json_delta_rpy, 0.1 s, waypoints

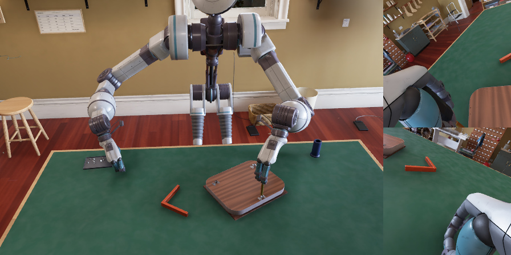R 542 -488 772, -8 22 -97, 97 24 -2, 0, tips 24 50 133, 28 65 135, 9 56 79. L 811 145 937, 0 -2 -100, -88 48 -1, 23, tips 21 -36 153, 33 -79 154, 9 -79 154. Base. Camera 1793 -144 1795, -85 0 -53, 2 100 -3

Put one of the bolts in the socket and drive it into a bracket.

{"right": {"position": {"x": 0.0, "y": -0.2, "z": -0.2}, "rotation": {"roll": 0.0, "pitch": 0.0, "yaw": -0.2}, "thumb": {"thumb_x": 1.0, "thumb_y": 3.5, "thumb_z": -1.6}, "index": {"index_x": 0.4, "index_y": -3.1, "index_z": -1.6}, "middle": {"middle_x": 0.0, "middle_y": 0.0, "middle_z": -0.1}}, "left": {"position": {"x": -0.2, "y": 0.0, "z": 1.3}, "rotation": {"roll": -0.1, "pitch": -0.3, "yaw": 0.0}, "grip": 0.07, "thumb": {"thumb_x": 2.1, "thumb_y": -27.1, "thumb_z": -9.2}, "index": {"index_x": -1.3, "index_y": 12.5, "index_z": -4.6}, "middle": {"middle_x": -0.1, "middle_y": 13.5, "middle_z": -5.6}}, "base": {"forward": -0.3, "left": 0.0, "turn_left": 0.0}}
